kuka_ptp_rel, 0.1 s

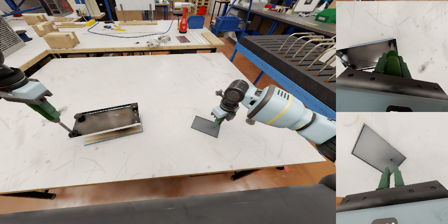R joints 88 50 -67 100 71 -92 -155, 512 -291 59, 0 0 -100, 34 -94 0, 12. L joints 122 67 -83 104 95 -101 25, 479 389 236, -1 0 -100, 22 98 0, 30. Torso joints 399. Base. Camera 195 -6 539, 65 -5 -76, -8 -100 0

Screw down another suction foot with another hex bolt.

L: GRIP(1.0)
